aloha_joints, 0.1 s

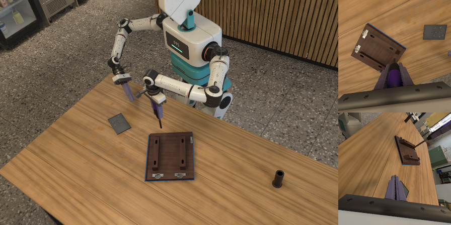R joints 58 62 -77 106 -64 43 -108, 443 -112 104, 11 78 -62, 73 36 58, 2. L joints 95 45 -82 104 -83 101 -117, 444 200 232, -1 0 -100, 5 -100 -1, 31. Torso joints 347. Base. Camera 974 1223 1479, -34 -59 -74, -80 59 -10
[1.660, 0.783, -1.432, 1.820, -1.451, 1.757, -2.037, 0.24, 1.007, 1.074, -1.347, 1.847, -1.125, 0.756, -1.893, 0.01, 0.347, 0.000, 0.000, 0.000]

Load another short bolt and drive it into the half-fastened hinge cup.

[1.659, 0.667, -1.425, 1.824, -1.441, 1.748, -1.915, 0.18, 0.849, 1.156, -1.272, 1.846, -0.850, 0.717, -1.989, 0.01, 0.354, 0.000, 0.000, 0.000]
